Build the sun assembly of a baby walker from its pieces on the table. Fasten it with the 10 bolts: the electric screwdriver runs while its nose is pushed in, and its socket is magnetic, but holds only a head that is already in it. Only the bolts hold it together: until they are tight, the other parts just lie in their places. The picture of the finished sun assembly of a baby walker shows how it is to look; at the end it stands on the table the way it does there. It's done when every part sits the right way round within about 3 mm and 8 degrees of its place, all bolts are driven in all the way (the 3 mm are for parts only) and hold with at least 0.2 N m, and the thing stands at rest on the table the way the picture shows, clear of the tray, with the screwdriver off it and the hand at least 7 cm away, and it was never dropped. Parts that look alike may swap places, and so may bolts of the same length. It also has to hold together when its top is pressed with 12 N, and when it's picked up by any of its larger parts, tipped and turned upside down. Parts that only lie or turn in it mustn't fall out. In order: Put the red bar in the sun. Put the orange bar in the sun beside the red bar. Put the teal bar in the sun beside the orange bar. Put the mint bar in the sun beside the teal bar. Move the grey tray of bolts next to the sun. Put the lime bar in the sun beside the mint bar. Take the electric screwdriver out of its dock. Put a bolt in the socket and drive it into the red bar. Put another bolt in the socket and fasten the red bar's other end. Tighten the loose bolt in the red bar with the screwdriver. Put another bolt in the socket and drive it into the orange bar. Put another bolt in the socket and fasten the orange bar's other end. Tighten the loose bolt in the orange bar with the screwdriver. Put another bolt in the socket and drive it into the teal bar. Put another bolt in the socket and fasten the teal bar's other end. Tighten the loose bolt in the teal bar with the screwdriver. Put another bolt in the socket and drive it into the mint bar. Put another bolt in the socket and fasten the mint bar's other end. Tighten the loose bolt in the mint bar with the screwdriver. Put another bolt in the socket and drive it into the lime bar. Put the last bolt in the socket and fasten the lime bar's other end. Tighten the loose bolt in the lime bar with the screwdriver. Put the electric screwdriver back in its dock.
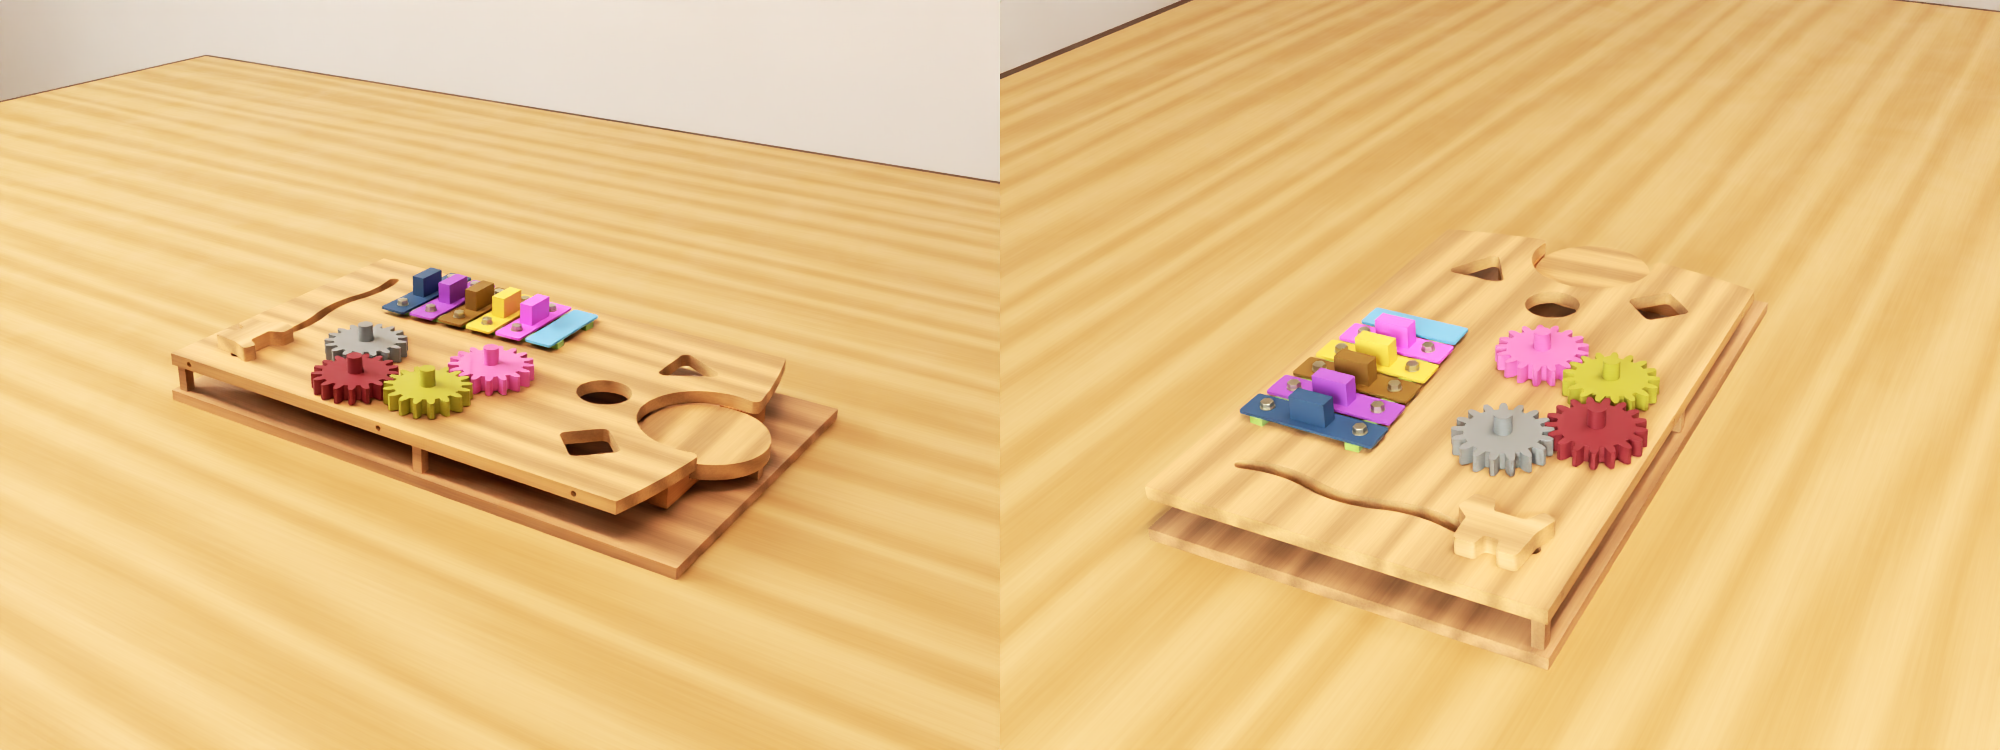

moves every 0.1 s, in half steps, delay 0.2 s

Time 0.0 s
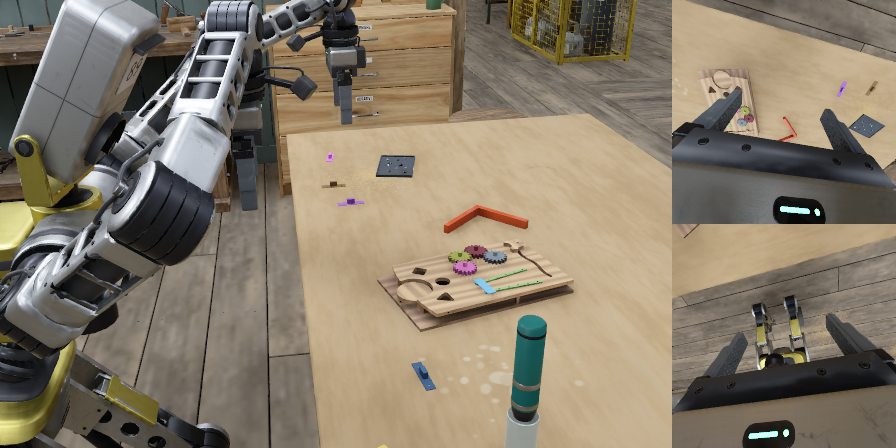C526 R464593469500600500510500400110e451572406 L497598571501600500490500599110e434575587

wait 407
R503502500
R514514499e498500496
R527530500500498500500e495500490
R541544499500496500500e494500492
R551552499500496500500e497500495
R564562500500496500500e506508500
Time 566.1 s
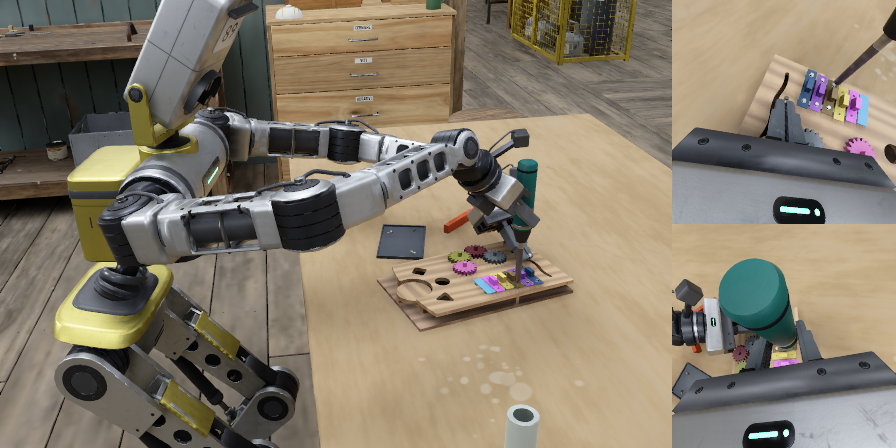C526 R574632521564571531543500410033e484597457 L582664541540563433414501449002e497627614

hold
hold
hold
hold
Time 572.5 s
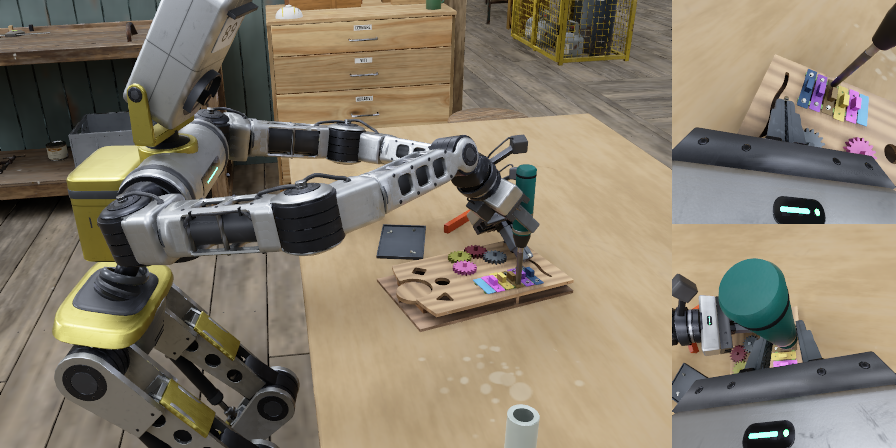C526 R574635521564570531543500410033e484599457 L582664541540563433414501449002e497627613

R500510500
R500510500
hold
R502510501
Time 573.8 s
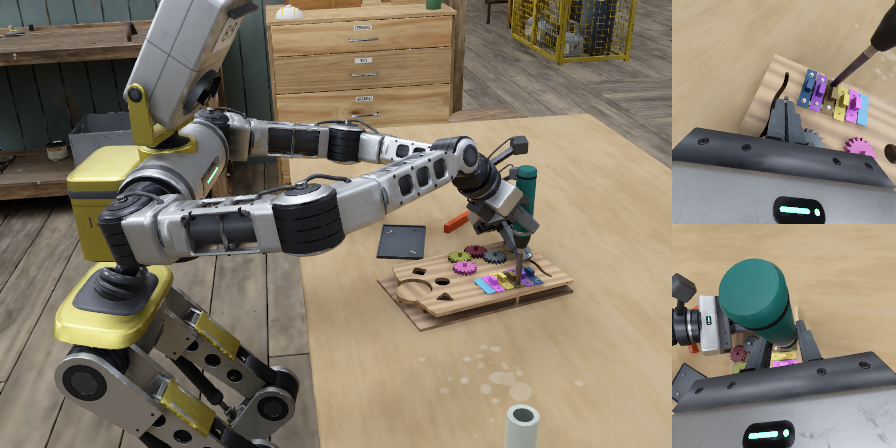C526 R574635521564570531543500410033e485599457 L582664541540563433414501449002e497627613

hold
R501512498
hold
hold
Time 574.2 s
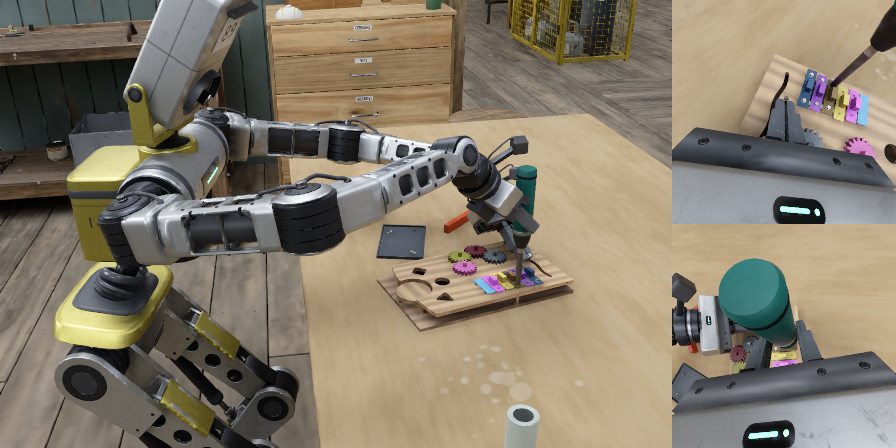C526 R574635521564570531543500410033e485599457 L582664541540563433414501449002e497627613

R500510500
R500506500
R501502498
R501500498
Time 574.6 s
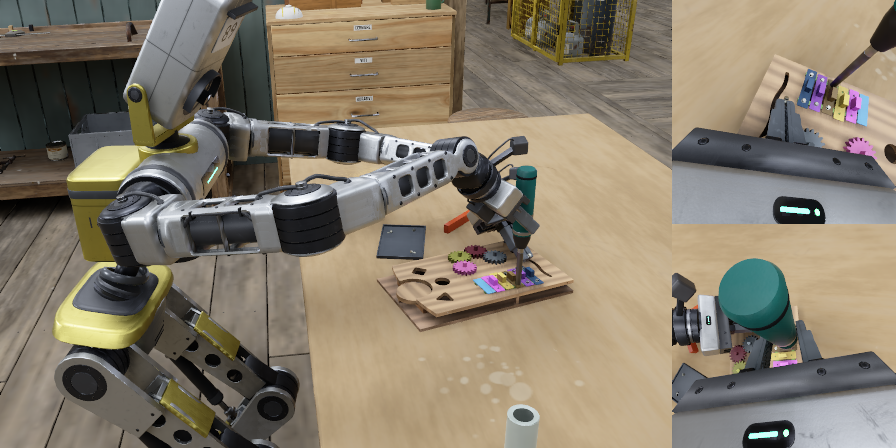C526 R574635521565570531543500410033e484599457 L582664541540563433414501449002e497627613

hold
hold
hold
hold
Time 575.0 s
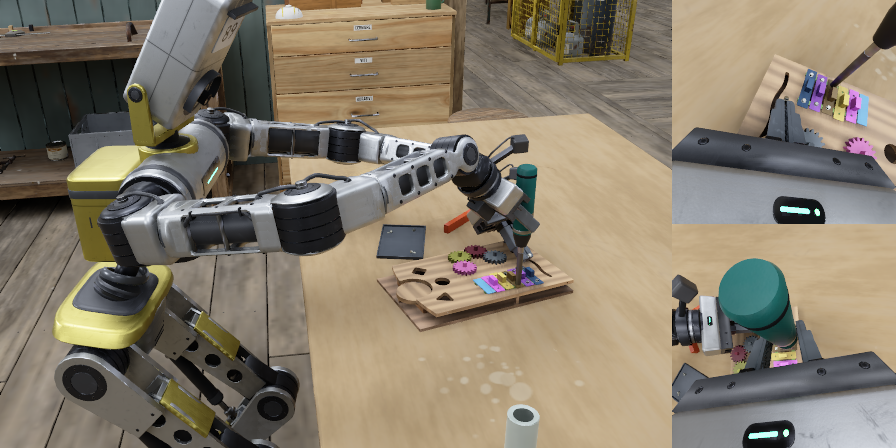C526 R574634521564570531543500410033e484599457 L582664541539563433414501449002e497627613

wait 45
R500502500500498500500
R500500500500494500500
R500500500499492502500
R500500500499492502500
hold
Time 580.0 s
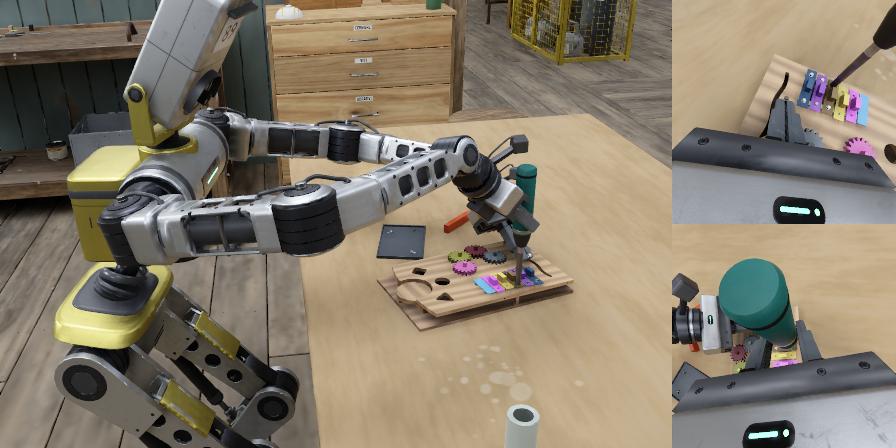C526 R574634521563570533546500411033e484599457 L582664541539563433414501449002e497627613

R501498498
R501496498
R501492498
R500486500
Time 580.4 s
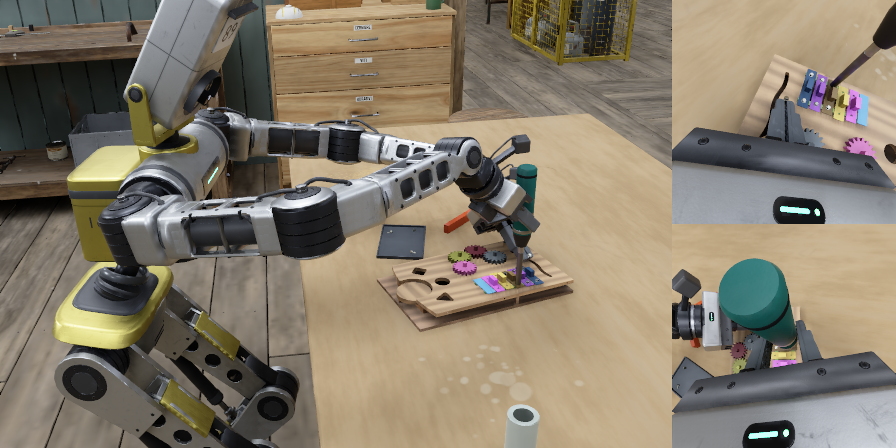C526 R574634521562570534548500412033e485600457 L582664541539563433414500449002e497627613

R498478499
R497466500
R495462506
R486454519501502498500
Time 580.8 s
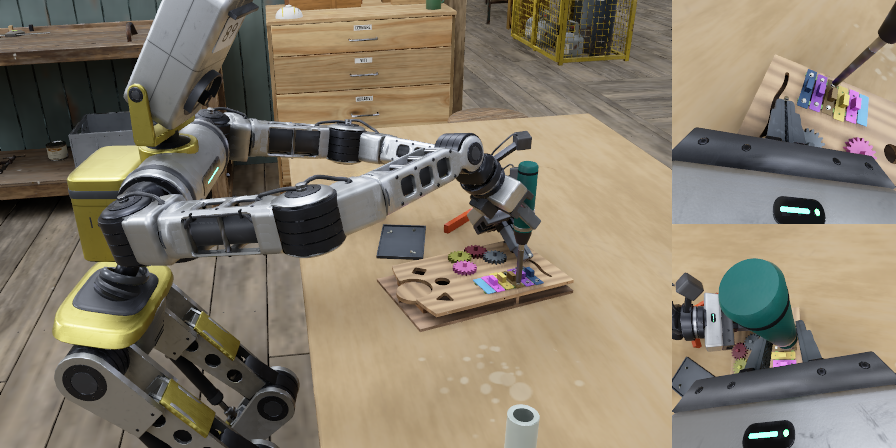C526 R574631521562571534548500412033e484598457 L582664541539563433414501449002e497627613

R472448532e491462511 L500500500
R458448545500502500500 L497486500500502500500e502490504
R447452555500502500500 L490468505496506499500
R442456563 L476452519487514497500
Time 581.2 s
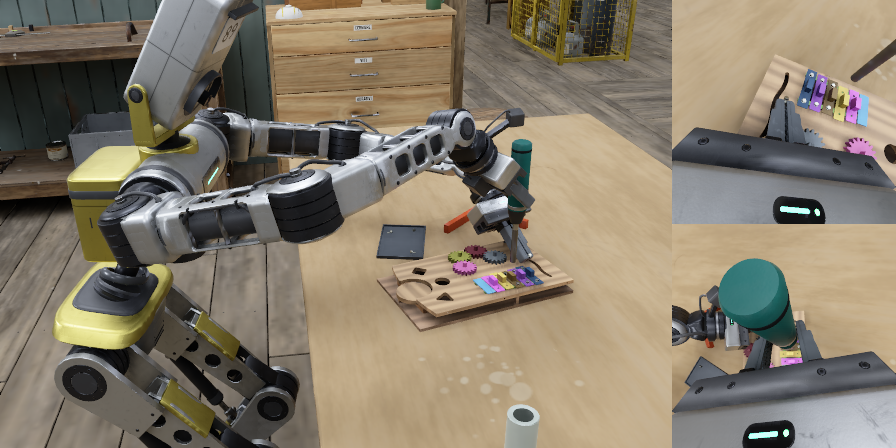C526 R570622526563570533547500412033e483590459 L582664541539564434414500450002e498627614

R439464569500502500500 L455456533480522496500
R439464569 L438462544477524496500
R438466568 L424468550480522496500
R439470566500502500500 L417478555481520497500
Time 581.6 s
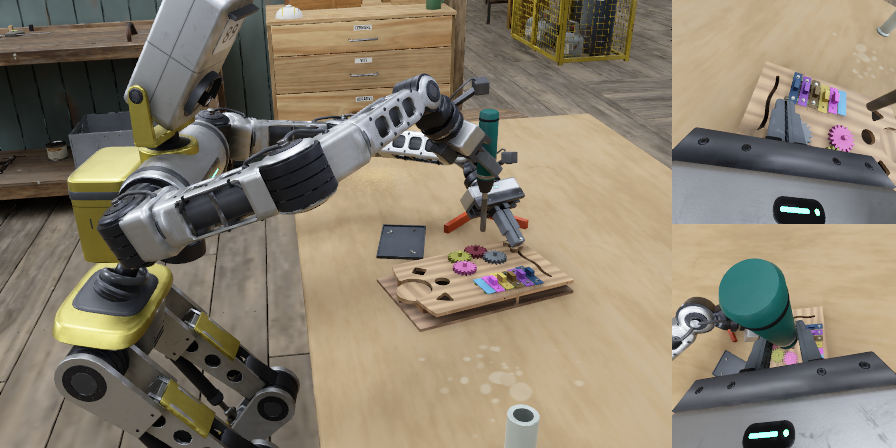C526 R557613540563570532546500411033e481582464 L574655546532555423408498460002e493629626

R442476563 L414486555481520497500
R443482562 L413490554483520495500
R447490557501502498500 L411492553481520494500
R454500550 L414494550480520496500
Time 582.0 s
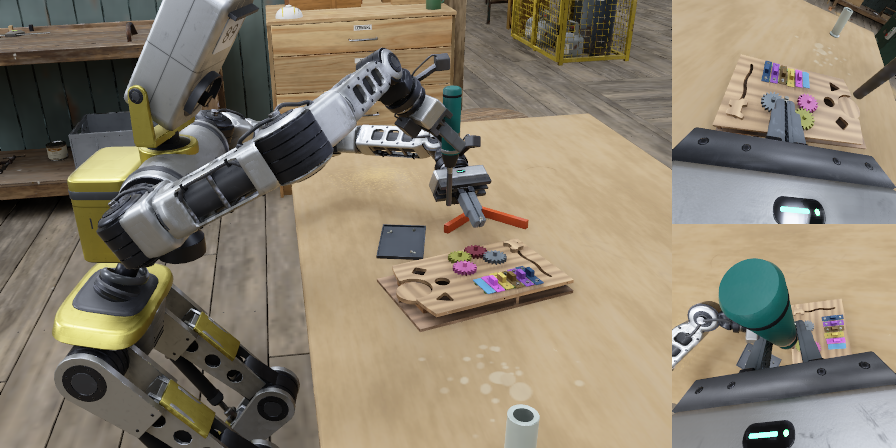C526 R544607555564570531545500410033e479575473 L556650558522543412403496474002e480634643

R466512539500502500500 L418496539477520496500
R479522524 L425498522476522495500
R489526512 L442502505477520493500
R496520505 L470504492483516495500
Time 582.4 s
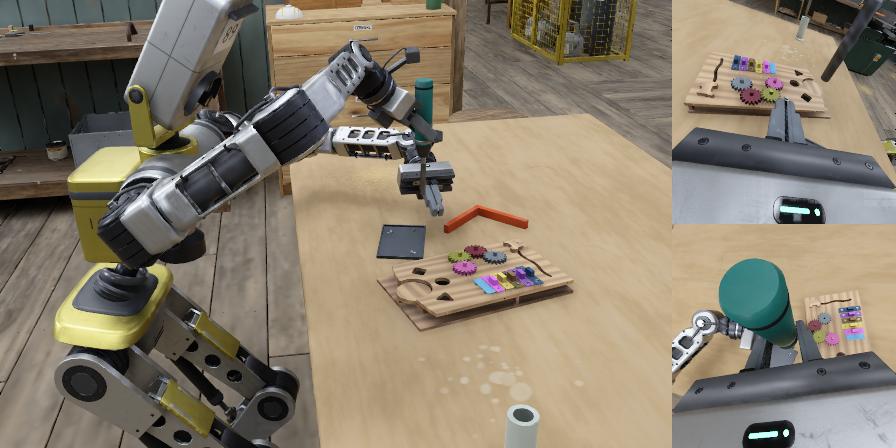C526 R535608565564570530543500410033e479573479 L538649567510528405401498489002e467639653

R497512503 L489502485489510498500
L496502489
R497502500 L498502493
R498502499 L500500494
